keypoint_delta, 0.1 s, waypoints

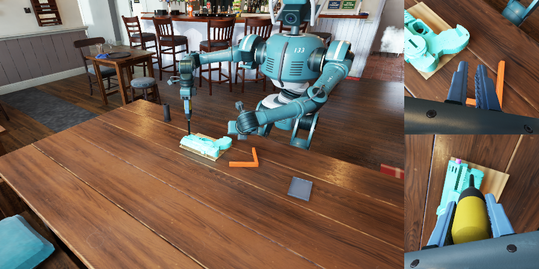R -82 484 1071, -1 100 0, 11 0 99, 37. L 145 511 876, -1 64 77, 100 5 -3, 12. Base. Camera 1443, -1 51 86, 100 3 0

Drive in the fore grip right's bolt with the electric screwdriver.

R501505500504500536496500463 L499500500501501499501501500 B500500500
